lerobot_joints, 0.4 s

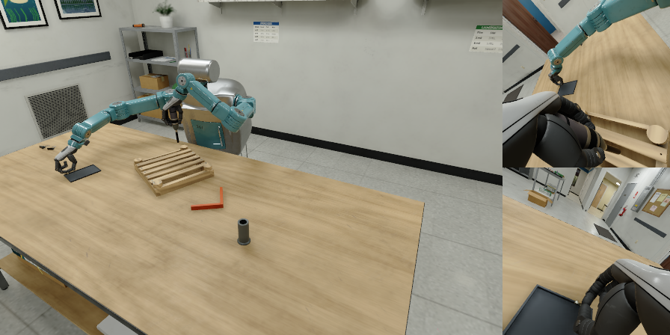R joints 100 54 -82 61 61 -48 55, 754 -483 15, 22 15 -96, 82 -56 10, 0, tips 18 39 106, 19 52 107, 7 45 63. L joints 113 14 -54 105 91 -97 22, 458 -16 228, -4 11 -99, -35 93 12, 25, tips 18 -28 123, 24 -68 125, 6 -69 124. Torso joints 103. Base. Camera 1654 835 761, -81 -31 -49, -35 94 -2
{"right_j1.pos": 99.9, "right_j2.pos": 54.3, "right_j3.pos": -81.9, "right_j4.pos": 61.2, "right_j5.pos": 61.3, "right_j6.pos": -47.6, "right_j7.pos": 54.9, "right_grip.pos": 0, "right_thumb_x.pos": 17.7, "right_thumb_y.pos": 39.5, "right_thumb_z.pos": 105.7, "right_index_x.pos": 19.2, "right_index_y.pos": 52.3, "right_index_z.pos": 107.5, "right_middle_x.pos": 6.7, "right_middle_y.pos": 45.0, "right_middle_z.pos": 62.7, "left_j1.pos": 113.2, "left_j2.pos": 14.2, "left_j3.pos": -54.1, "left_j4.pos": 104.5, "left_j5.pos": 91.3, "left_j6.pos": -96.9, "left_j7.pos": 21.5, "left_grip.pos": 26, "left_thumb_x.pos": 18.3, "left_thumb_y.pos": -28.1, "left_thumb_z.pos": 123.0, "left_index_x.pos": 23.8, "left_index_y.pos": -68.0, "left_index_z.pos": 124.5, "left_middle_x.pos": 5.7, "left_middle_y.pos": -69.0, "left_middle_z.pos": 124.2, "t1.pos": 103.1, "forward.pos": 0.0, "left.pos": 0.0, "turn_left.pos": 0.0}

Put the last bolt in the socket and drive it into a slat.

{"right_j1.pos": 100.2, "right_j2.pos": 54.5, "right_j3.pos": -81.7, "right_j4.pos": 61.6, "right_j5.pos": 61.3, "right_j6.pos": -48.1, "right_j7.pos": 54.9, "right_grip.pos": 0, "right_thumb_x.pos": 17.8, "right_thumb_y.pos": 42.7, "right_thumb_z.pos": 103.7, "right_index_x.pos": 19.9, "right_index_y.pos": 48.7, "right_index_z.pos": 105.3, "right_middle_x.pos": 6.7, "right_middle_y.pos": 44.8, "right_middle_z.pos": 63.2, "left_j1.pos": 113.3, "left_j2.pos": 14.2, "left_j3.pos": -54.1, "left_j4.pos": 104.5, "left_j5.pos": 91.4, "left_j6.pos": -96.9, "left_j7.pos": 21.5, "left_grip.pos": 10, "left_thumb_x.pos": 19.5, "left_thumb_y.pos": -56.1, "left_thumb_z.pos": 111.1, "left_index_x.pos": 21.3, "left_index_y.pos": -51.7, "left_index_z.pos": 119.4, "left_middle_x.pos": 5.9, "left_middle_y.pos": -53.9, "left_middle_z.pos": 118.1, "t1.pos": 103.2, "forward.pos": 0.0, "left.pos": 0.0, "turn_left.pos": 0.0}
